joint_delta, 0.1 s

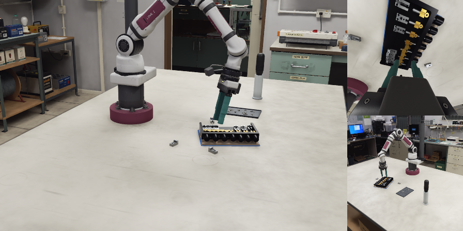R joints 7 39 100 -29 59 -47, 372 -90 74, -17 -16 -97, 57 -82 4, 34. Camera 661 -1350 532, -32 89 -33, 94 34 1

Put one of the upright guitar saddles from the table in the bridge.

R535527462425513399516
